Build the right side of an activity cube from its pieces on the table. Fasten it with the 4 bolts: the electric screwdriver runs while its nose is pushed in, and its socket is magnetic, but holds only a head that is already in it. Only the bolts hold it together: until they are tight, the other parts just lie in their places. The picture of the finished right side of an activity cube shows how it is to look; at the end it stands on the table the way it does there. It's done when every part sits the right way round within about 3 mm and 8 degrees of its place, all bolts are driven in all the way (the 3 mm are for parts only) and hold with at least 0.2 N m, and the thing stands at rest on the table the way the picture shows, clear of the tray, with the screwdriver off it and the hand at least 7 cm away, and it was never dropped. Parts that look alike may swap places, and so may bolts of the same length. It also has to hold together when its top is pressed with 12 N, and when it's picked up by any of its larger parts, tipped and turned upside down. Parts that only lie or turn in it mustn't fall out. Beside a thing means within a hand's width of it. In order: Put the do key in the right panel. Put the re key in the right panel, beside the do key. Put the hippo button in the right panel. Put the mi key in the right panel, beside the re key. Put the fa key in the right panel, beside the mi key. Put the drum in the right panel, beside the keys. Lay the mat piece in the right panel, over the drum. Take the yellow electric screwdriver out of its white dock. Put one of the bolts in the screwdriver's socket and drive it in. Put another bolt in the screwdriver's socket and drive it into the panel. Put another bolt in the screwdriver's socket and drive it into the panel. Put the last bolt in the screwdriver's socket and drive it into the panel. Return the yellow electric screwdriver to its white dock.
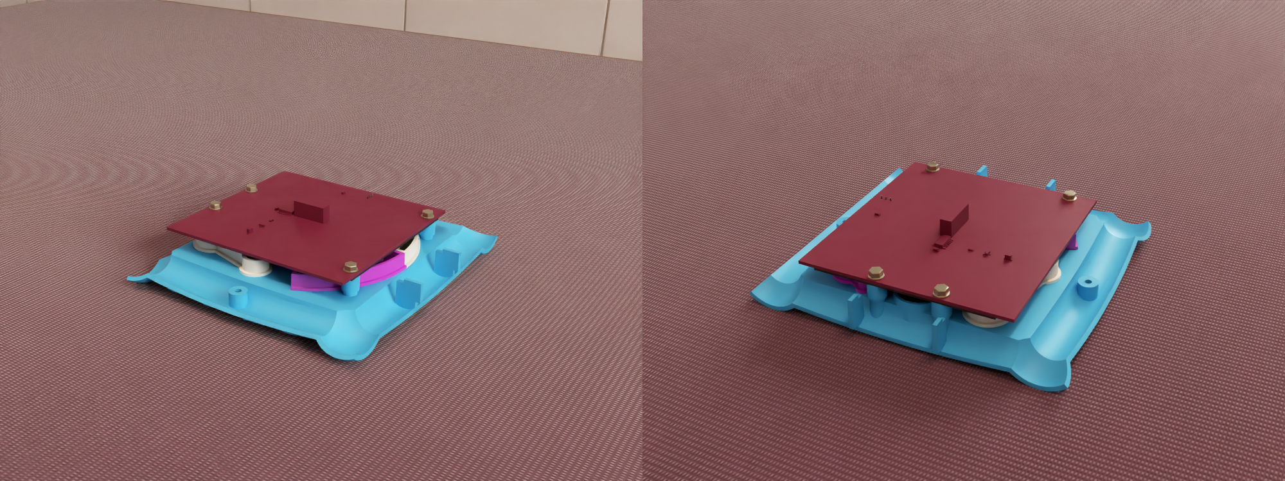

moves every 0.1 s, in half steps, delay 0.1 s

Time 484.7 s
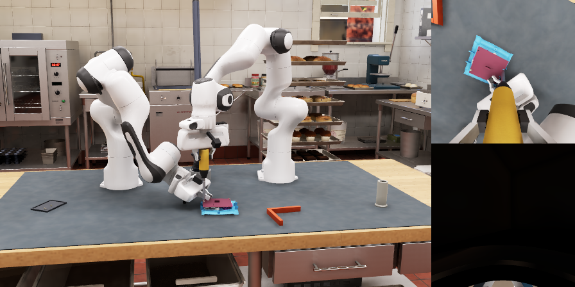C512 R491651684584543468536500593000e394529686 L485610672500600499413500451037e550502754

hold
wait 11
L500502498
L500508498
L500508500
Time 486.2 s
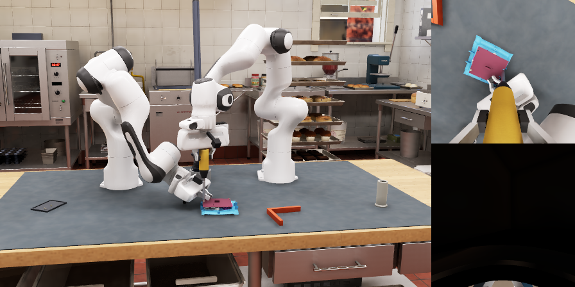C512 R491651684584543468536500593000e394529686 L485611672500600499413500451037e549502754

hold
hold
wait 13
L500500500
L498502500
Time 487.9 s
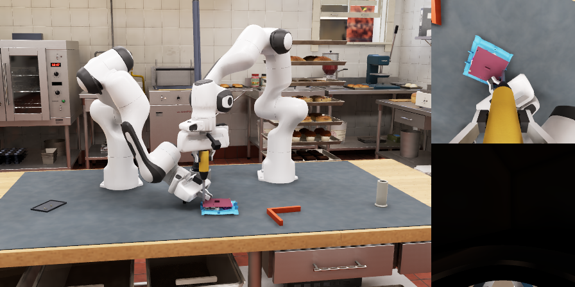C512 R491651684584543468536500593000e394529686 L485612672500600499413500451037e549502754

L498502498
hold
L502500498
L502500500
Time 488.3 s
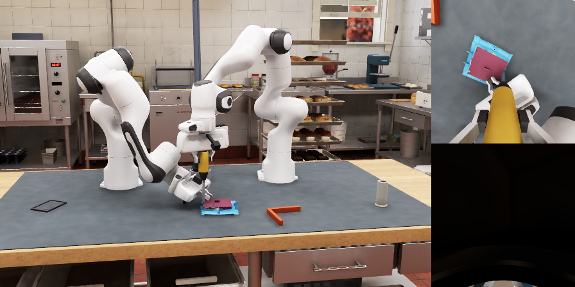C512 R491651684584543468536500593000e394529686 L485612672500600499413500451037e549502753

L502500502
L501500504
L499500504
L496502501
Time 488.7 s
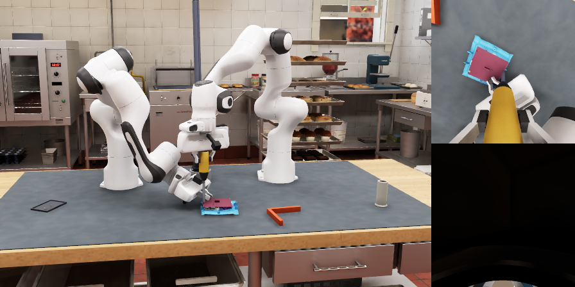C512 R491651684584543468536500593000e394529686 L485613672500600499413499450037e549502753

hold
L500500498
L502500500500500502500
L502502500
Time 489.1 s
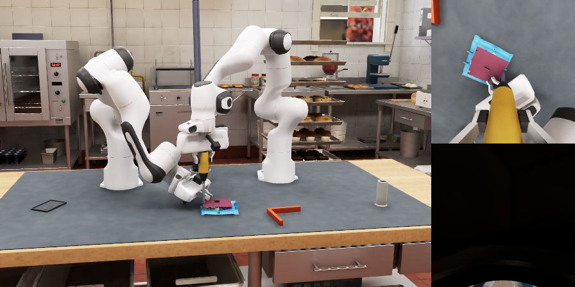C512 R491651684584543468536500593000e394529686 L485613672501600499413500451037e548502753

L500502500
L500502500
L500502500
L500506500
L500508500
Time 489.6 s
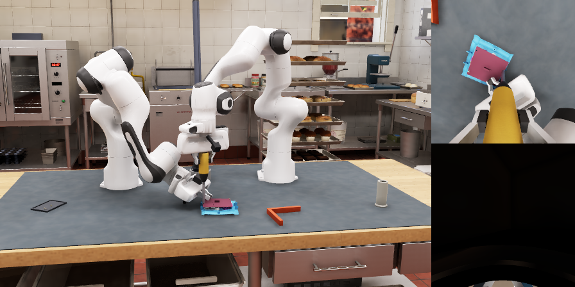C512 R491651684584543468536500593000e394529686 L485614672500600499413500451037e548502753

hold
R500500500500500500500 L500498500
hold
hold
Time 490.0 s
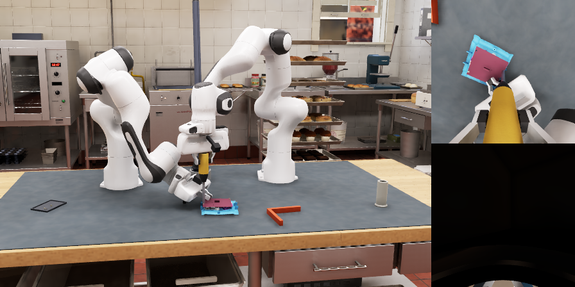C512 R491651684584543468536500593000e394529686 L485614672500600499413500450037e548503753

hold
hold
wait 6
L500506500
L500508500
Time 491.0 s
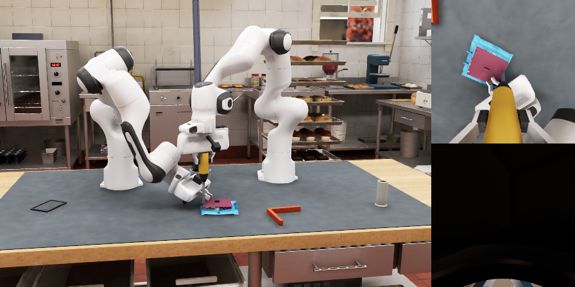C512 R491651684584543468536500593000e394529686 L485614672500600499413500450037e548502753

L500510500
L500510500
hold
L500510500
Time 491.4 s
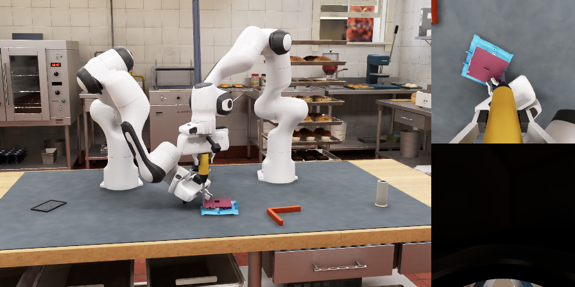C512 R491651684584543468536500593000e394529686 L485615672500600499413500450037e548503752

hold
hold
L500512502
L500512502
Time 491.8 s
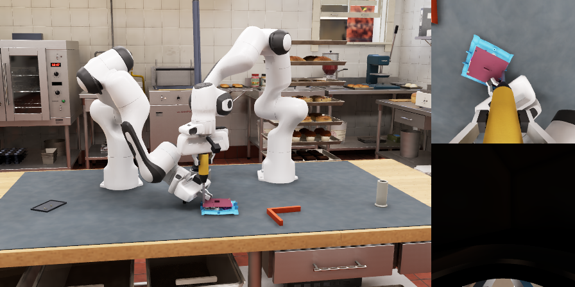C512 R491651684584543468536500593000e394529686 L485615672500600500413500450037e548503752

hold
hold
L500508500
L500510500
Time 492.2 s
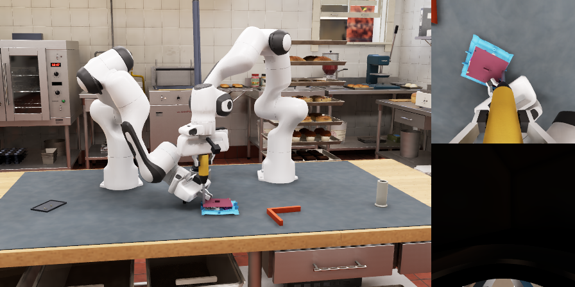C512 R491651684584543468536500593000e394529686 L485615672501600499413500450037e548503752

hold
hold
L500512502
hold
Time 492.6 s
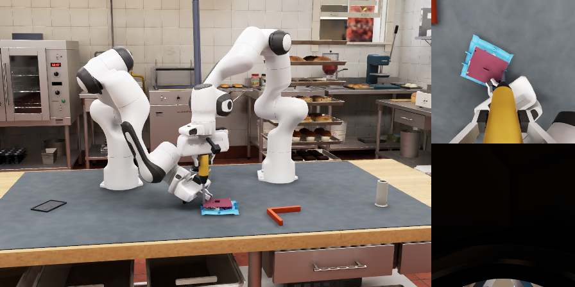C512 R491651684584543468536500593000e394529686 L485616672500600499413500450037e548503752

hold
hold
hold
hold
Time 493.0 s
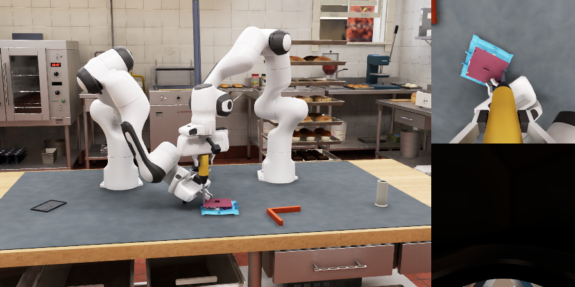C512 R491651684584543468536500593000e394529686 L485616672500600499413500451037e548503752

hold
hold
hold
hold
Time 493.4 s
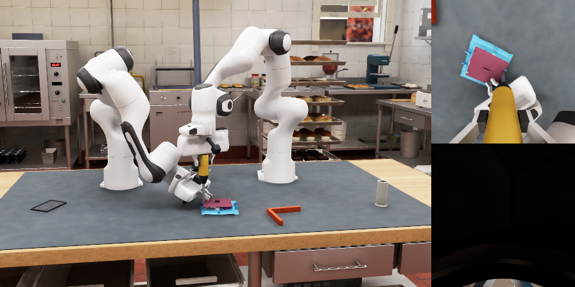C512 R491651684584543468536500593000e394529686 L485616672500600500413500450037e548503752

hold
hold
hold
hold
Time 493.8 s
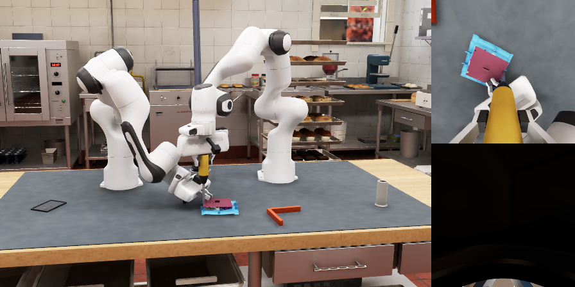C512 R491651684584543468536500593000e394529686 L485616672501600500413500450037e548503752

hold
hold
hold
hold
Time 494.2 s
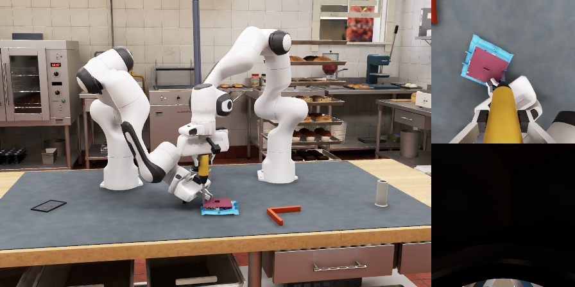C512 R491651684584543468536500593000e394529686 L485616672501600500413501450037e548503752

Le508502488
hold
hold
L498512500
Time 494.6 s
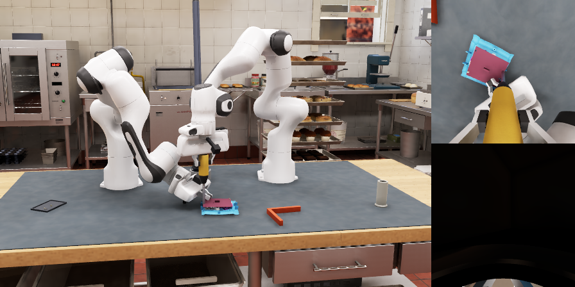C512 R491651684584543468536500593000e394529686 L485615672501600500413501450037e549503751

hold
hold
hold
hold
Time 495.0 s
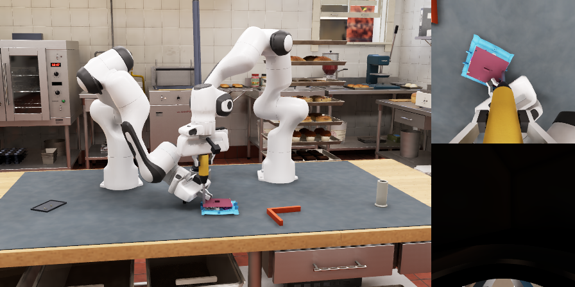C512 R491651684584543468536500593000e394529686 L485616672501600500413501450037e549503751

hold
hold
hold
L500514502
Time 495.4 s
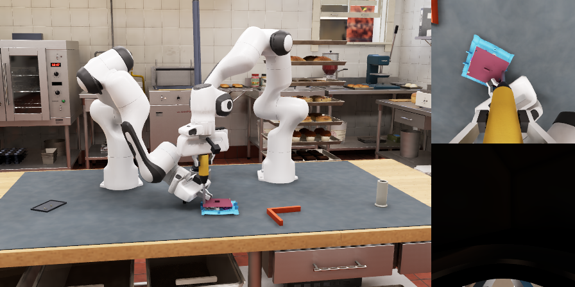C512 R491651684584543468536500593000e394529686 L485616672502600499413501450036e549503751

hold
hold
hold
hold
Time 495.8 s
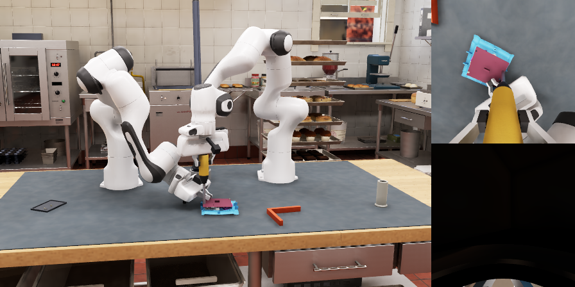C512 R491651684584543468536500593000e394529686 L485616672501600499413501450037e549503751

hold
hold
hold
hold
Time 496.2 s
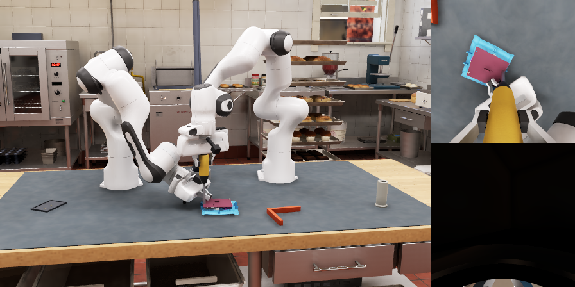C512 R491651684584543468536500593000e394529686 L485616672501600499413500450037e549503751

hold
L502512500
hold
hold
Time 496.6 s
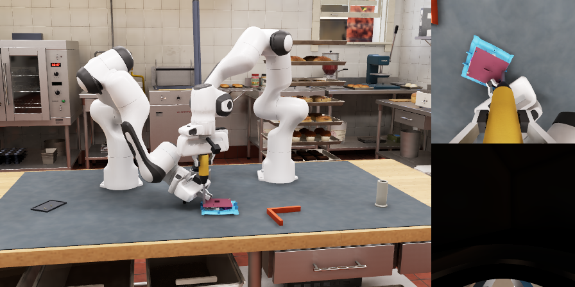C512 R491651684584543468536500593000e394529686 L485616672501600498413500450036e549503751

L502512500
hold
hold
hold
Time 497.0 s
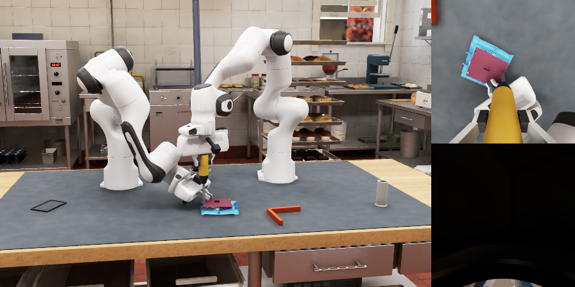C512 R491651684584543468536500593000e394529686 L485616672501600499413500450037e549503751

hold
hold
hold
L502514502
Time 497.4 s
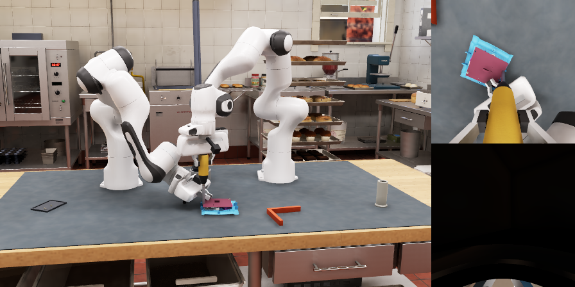C512 R491651684584543468536500593000e394529686 L485616672500600499413499451037e549503751

hold
hold
hold
hold
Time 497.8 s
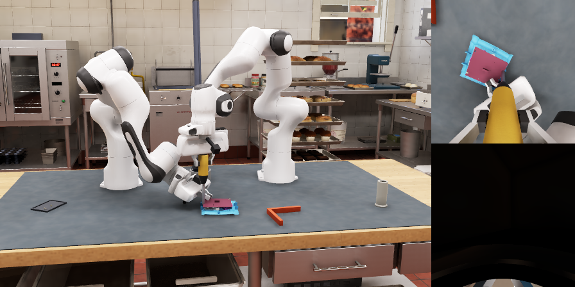C512 R491651684584543468536500593000e394529686 L485616672500600499413499451037e549503751

hold
hold
hold
L502516500
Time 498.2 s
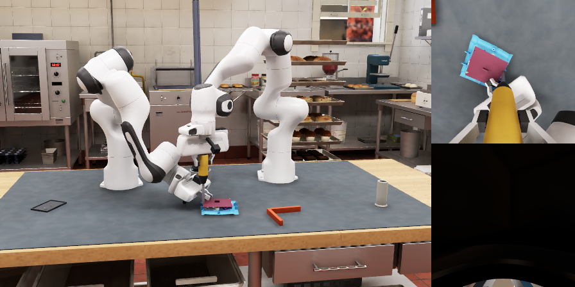C512 R491651684584543468536500593000e394529686 L485616672500600499413500451037e549503751

L500516500
L500514502
hold
hold
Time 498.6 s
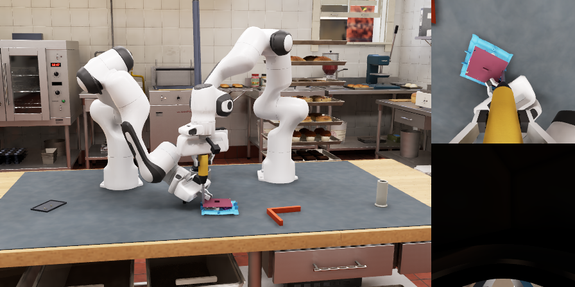C512 R491651684584543468536500593000e394529686 L485616672500600500413500451037e549503751

hold
hold
hold
hold
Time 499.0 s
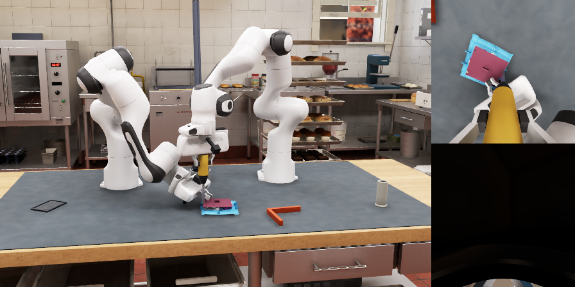C512 R491651684584543468536500593000e394529686 L485616672500600500413500451037e549503751

hold
hold
hold
hold
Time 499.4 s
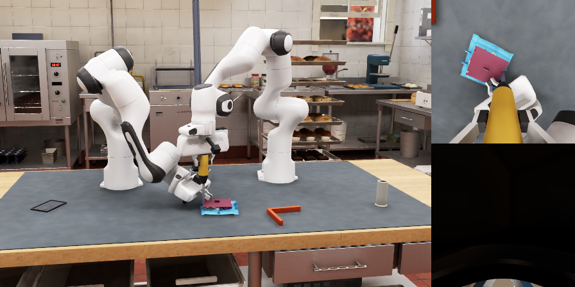C512 R491651684584543468536500593000e394529686 L485616672501600500413500451037e549503751

hold
hold
hold
hold
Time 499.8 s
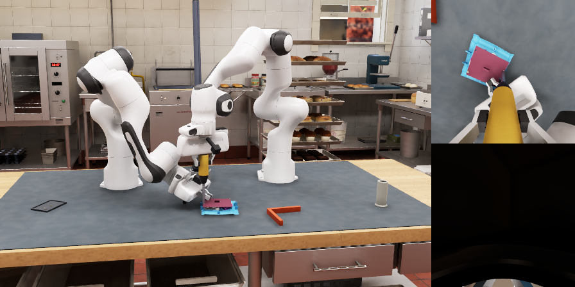C512 R491651684584543468536500593000e394529686 L485616672501600500413501450037e549503751

hold
L502516502
hold
hold
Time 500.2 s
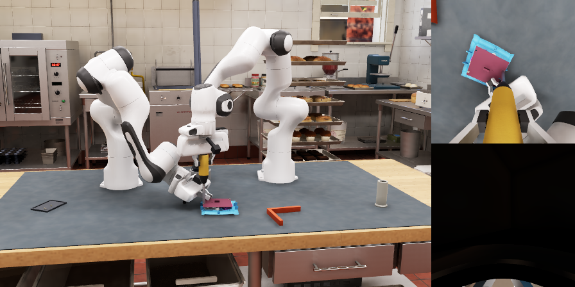C512 R491651684584543468536500593000e394529686 L485616672501600500413501450037e549503751

hold
hold
hold
hold
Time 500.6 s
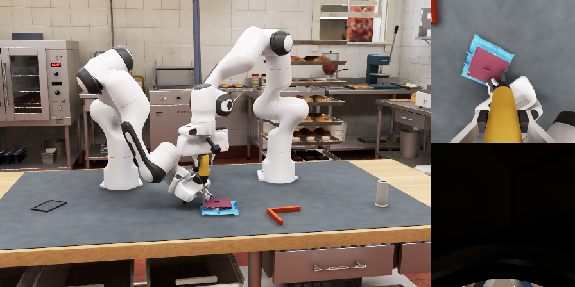C512 R491651684584543468536500593000e394529686 L485616672501600499413501450037e549503751

hold
hold
hold
hold
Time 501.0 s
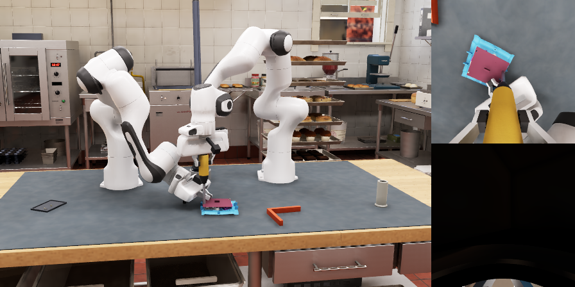C512 R491651684584543468536500593000e394529686 L485616671501600499413501450037e549503751

L503514503
hold
hold
hold
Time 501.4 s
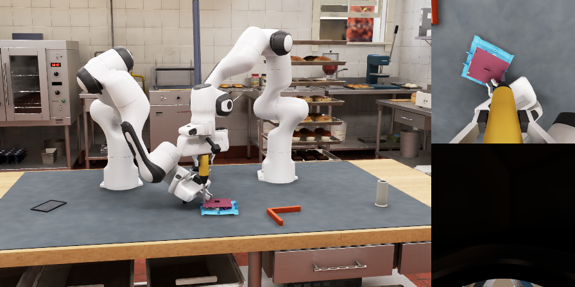C512 R491651684584543468536500593000e394529686 L485616671501600498413500450037e549503751

hold
hold
hold
hold
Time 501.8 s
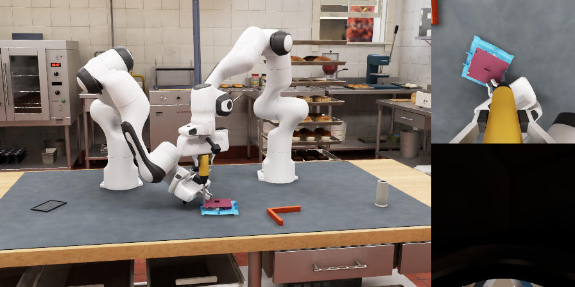C512 R491651684584543468536500593000e394529686 L485616671501600498413500450037e549503751

hold
hold
hold
L503516503
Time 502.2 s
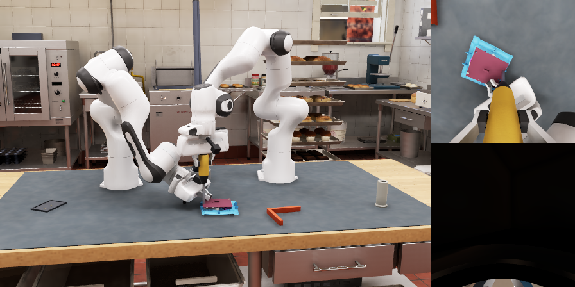C512 R491651684584543468536500593000e394529686 L485616672500600498413499450037e549503751

hold
hold
hold
hold
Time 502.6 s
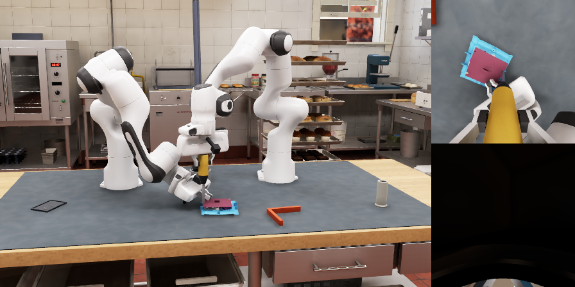C512 R491651684584543468536500593000e394529686 L484616672499600498413499451037e549503751

hold
hold
hold
hold
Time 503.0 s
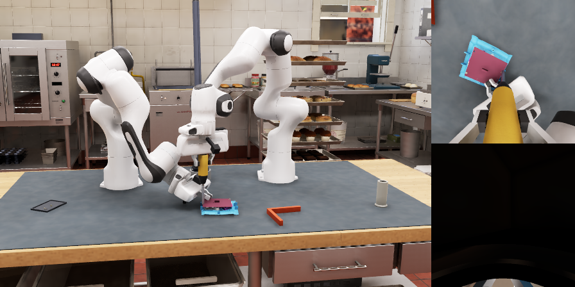C512 R491651684584543468536500593000e394529686 L484616672499600499413498451036e549503751

L502514498
hold
hold
L506518501
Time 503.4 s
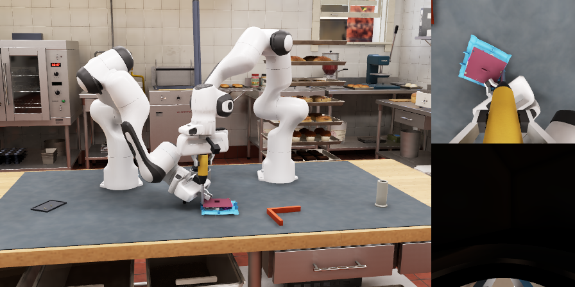C512 R491651684584543468536500593000e394529686 L484616672498600499413498451037e549503751

L503512497
hold
hold
hold
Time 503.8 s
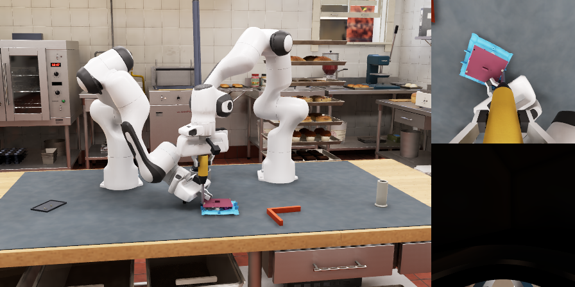C512 R491651684584543468536500593000e394529686 L485616672499600500413499450037e549503750

L502514502
hold
hold
hold
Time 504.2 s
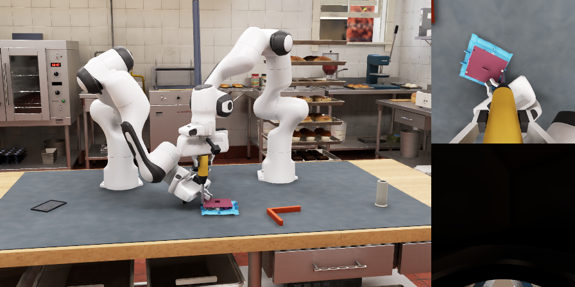C512 R491651684584543468536500593000e394529686 L485616672500600499413499450037e549503751

L502516502
hold
hold
hold
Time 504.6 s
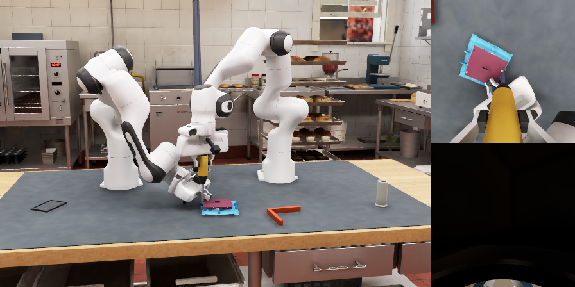C512 R491651684584543468536500593000e394529686 L485616672500600499413500450037e549503750

L502516502
hold
hold
hold
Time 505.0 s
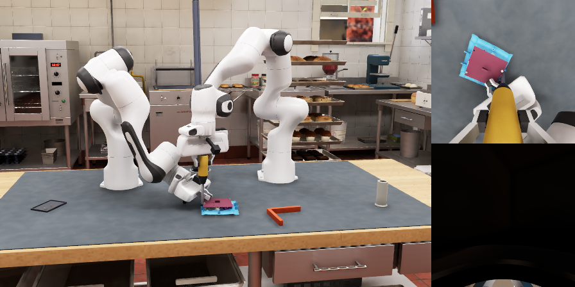C512 R491651684584543468536500593000e394529686 L485616672500600499413499450037e549503751

hold
hold
hold
hold
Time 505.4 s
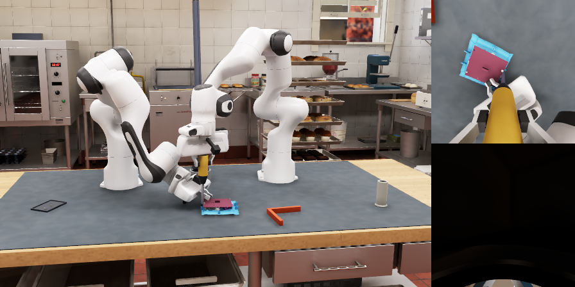C512 R491651684584543468536500593000e394529686 L485616672500600499413499450037e549503750

L503518503
hold
hold
hold
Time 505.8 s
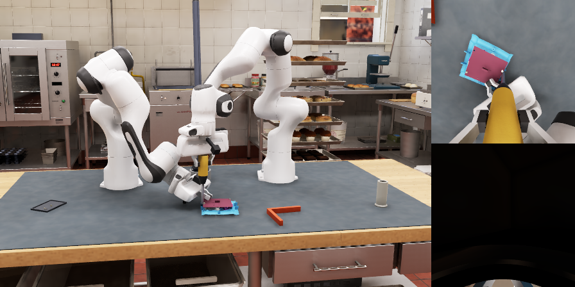C512 R491651684584543468536500593000e394529686 L485616672500600499413499450037e549503750

hold
hold
hold
hold
